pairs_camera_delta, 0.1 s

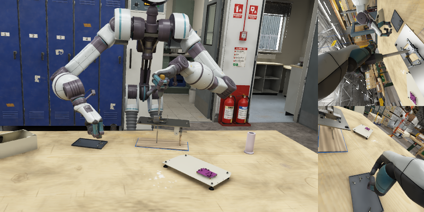R -301 150 1344, 3 95 32, 67 22 -71, 0, tips 24 46 133, 27 71 135, 9 55 93. L 29 -76 1347, 17 62 -76, 96 8 28, 0, tips 85 -118 98, 31 -40 85, 7 -42 73. Base. Camera 532, 6 -97 -24

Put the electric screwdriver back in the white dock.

R: position x=+0 y=+0 z=+0 thumb thumb_x=+0 thumb_y=+0 thumb_z=+0 index index_x=+0 index_y=-1 index_z=+0 middle middle_x=+0 middle_y=+0 middle_z=-1 | L: position x=+0 y=-1 z=+0 rotation rx=+0.3 ry=+0.0 rz=+0.1 thumb thumb_x=-2 thumb_y=+0 thumb_z=+1 index index_x=+1 index_y=-1 index_z=-6 middle middle_x=+0 middle_y=-5 middle_z=-4
